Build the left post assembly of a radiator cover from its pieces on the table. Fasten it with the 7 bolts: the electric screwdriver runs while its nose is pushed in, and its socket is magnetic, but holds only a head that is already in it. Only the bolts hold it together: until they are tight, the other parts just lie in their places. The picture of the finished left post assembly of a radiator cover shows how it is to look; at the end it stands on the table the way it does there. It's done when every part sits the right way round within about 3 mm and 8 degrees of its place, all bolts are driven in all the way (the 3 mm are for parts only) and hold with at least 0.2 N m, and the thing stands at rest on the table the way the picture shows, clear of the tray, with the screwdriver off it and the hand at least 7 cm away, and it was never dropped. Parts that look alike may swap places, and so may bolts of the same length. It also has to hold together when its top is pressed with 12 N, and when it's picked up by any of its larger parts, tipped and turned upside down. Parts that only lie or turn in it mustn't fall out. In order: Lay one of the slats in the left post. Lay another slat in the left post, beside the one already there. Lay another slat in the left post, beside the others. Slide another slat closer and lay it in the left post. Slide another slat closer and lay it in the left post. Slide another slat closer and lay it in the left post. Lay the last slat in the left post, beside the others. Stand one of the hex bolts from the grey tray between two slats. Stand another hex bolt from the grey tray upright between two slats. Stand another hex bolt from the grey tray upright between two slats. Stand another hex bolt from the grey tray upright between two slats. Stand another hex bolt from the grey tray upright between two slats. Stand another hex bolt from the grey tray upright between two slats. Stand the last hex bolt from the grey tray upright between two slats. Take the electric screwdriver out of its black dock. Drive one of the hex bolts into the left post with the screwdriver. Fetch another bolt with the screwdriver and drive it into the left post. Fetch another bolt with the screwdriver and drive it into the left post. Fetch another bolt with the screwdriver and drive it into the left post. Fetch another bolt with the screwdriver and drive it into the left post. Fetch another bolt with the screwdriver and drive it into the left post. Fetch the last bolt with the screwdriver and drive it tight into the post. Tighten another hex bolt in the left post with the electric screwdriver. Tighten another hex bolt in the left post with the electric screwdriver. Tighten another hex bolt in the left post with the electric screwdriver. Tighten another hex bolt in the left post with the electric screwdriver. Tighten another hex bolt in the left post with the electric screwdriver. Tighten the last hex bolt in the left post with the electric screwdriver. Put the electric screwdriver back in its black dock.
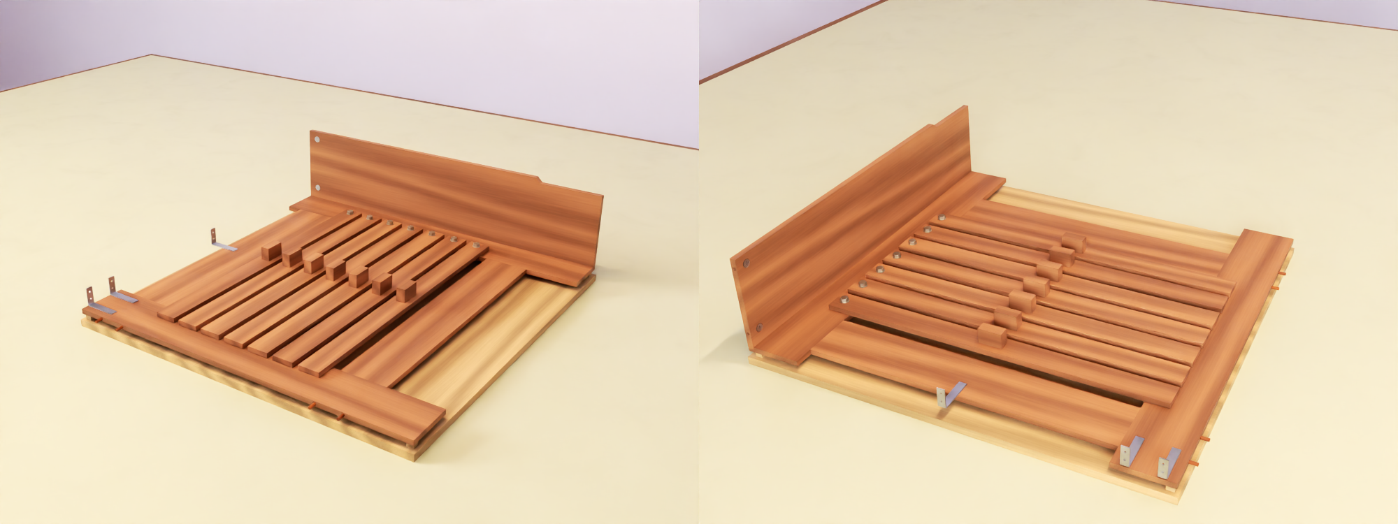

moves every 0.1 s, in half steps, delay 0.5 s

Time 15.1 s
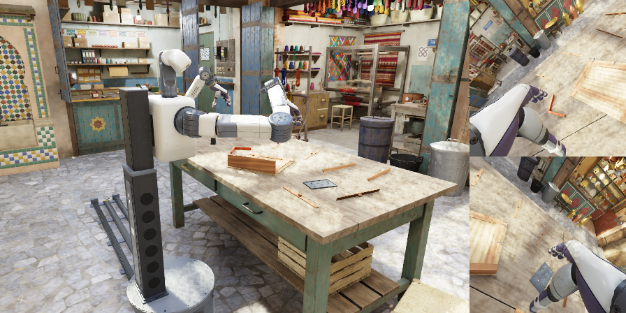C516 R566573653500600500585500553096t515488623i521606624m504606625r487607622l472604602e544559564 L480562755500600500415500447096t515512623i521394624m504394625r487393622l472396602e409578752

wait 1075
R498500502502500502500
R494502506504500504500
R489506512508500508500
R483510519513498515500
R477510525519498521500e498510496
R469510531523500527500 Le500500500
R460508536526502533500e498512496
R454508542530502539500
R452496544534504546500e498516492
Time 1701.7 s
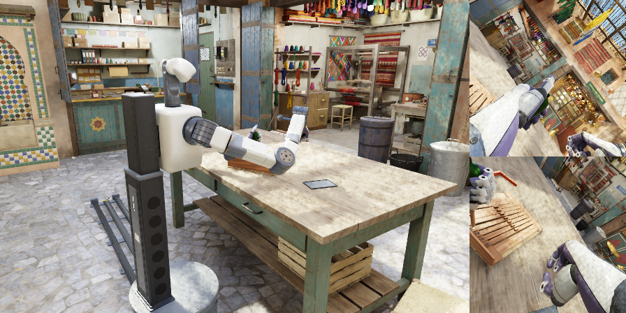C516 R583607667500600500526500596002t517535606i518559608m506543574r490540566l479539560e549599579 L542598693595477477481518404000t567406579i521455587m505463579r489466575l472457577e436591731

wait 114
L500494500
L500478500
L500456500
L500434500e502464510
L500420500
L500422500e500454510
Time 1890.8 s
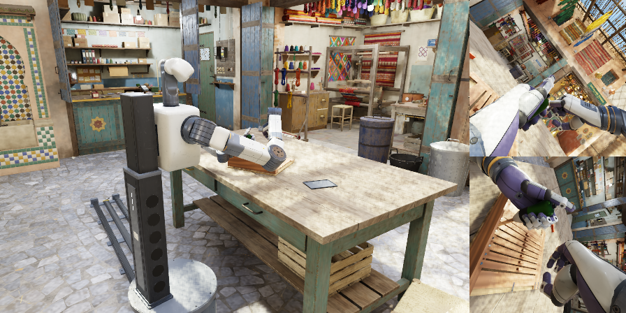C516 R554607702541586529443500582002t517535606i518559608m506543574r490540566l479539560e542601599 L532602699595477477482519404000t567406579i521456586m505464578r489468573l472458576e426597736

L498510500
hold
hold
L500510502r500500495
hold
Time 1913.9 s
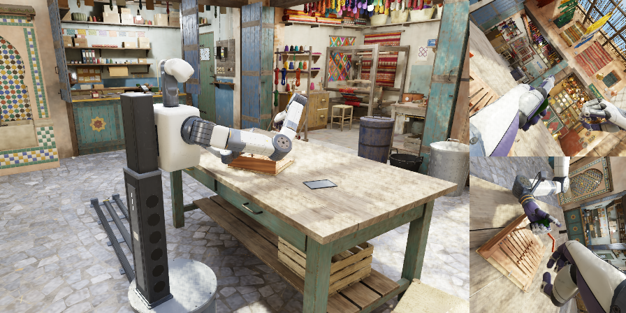C516 R567589687526586543413500550002t517535606i518559608m506543574r490540566l479539560e548589596 L537603696595477480485519403000t568406579i521456586m505465578r489468573l472457576e431599733

L500506502
L500500502
L500496502
L500496502500496500500
L500498502
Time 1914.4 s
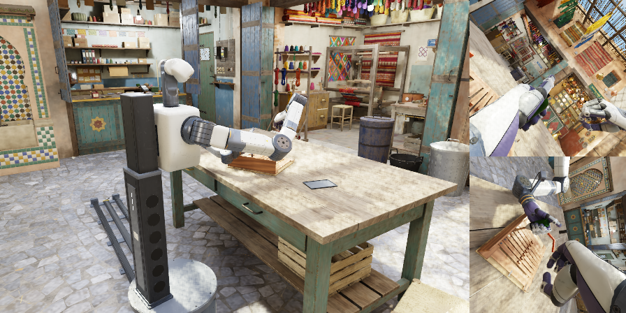C516 R567589687526586543413500550002t517535606i518559608m506543574r490540566l479539560e548589596 L537603696595477480485519403000t568406579i521456586m505465578r489468573l472457576e431599733

L500496502500494498500
Lm500499494e506496496
L500494500
L500490500
L500488498
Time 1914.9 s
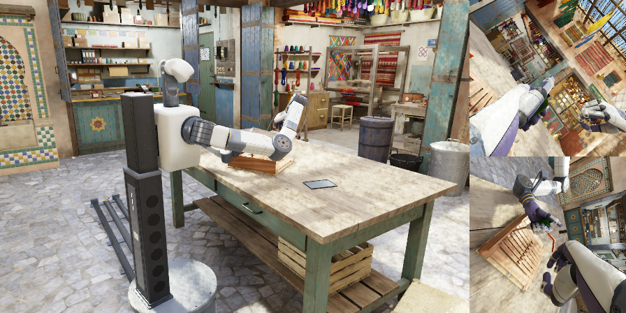C516 R567589687525586543413500550002t517535606i518559608m506543574r490540566l479539560e548589596 L537602696596477481485519403000t567406579i521456586m505465577r489468573l472457576e431599733

hold
L500496500
L500498500
hold
hold
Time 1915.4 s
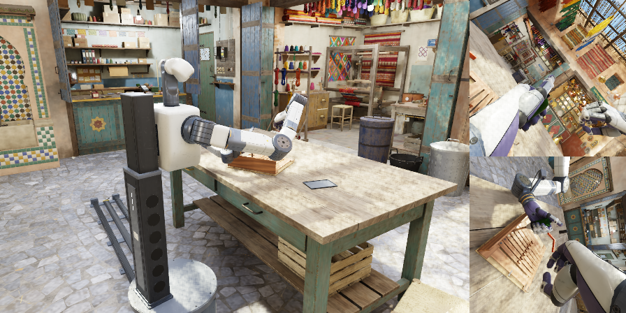C516 R567589687525586543413500550002t517535606i518559608m506543574r490540566l479539560e548588596 L537601697596476484488519402000t567406579i521456586m505465577r489468573l472458576e432599732

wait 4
L504494498
L512486493
L521482487500500502500
L525486485
L521494487
L510498492
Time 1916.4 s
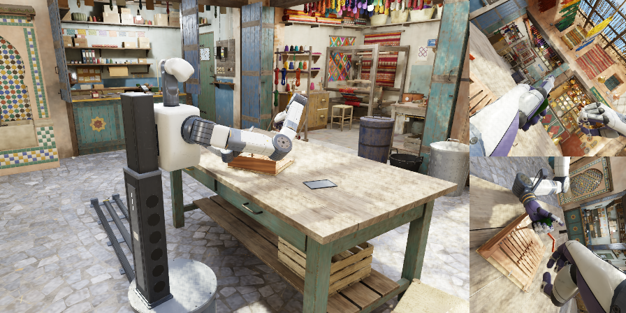C516 R567589687525586543413500550002t517535606i518559608m506543574r490540566l479539560e548588595 L537600697596476484488519402000t567406579i521456586m505465577r489468573l472458576e432598732

hold
hold
hold
hold
hold
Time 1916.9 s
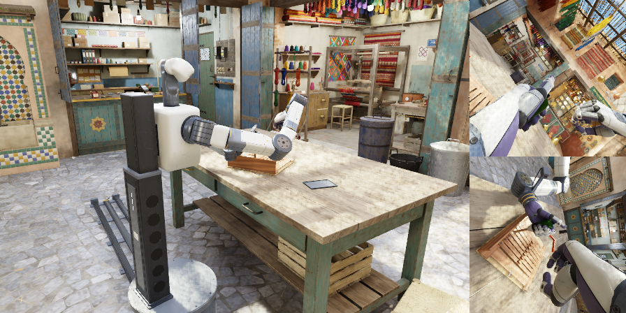C516 R567589687525586543413500550002t517535606i518559608m506543574r490540566l479539560e548588595 L542597694596476484488519402000t567406579i521456586m505465577r489468573l472458576e436598730

hold
hold
hold
hold
hold
hold
hold
L500498500
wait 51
L500500500
L500504500
L500510500e504500500
L500512500
L500510500
L500508498
L500508498
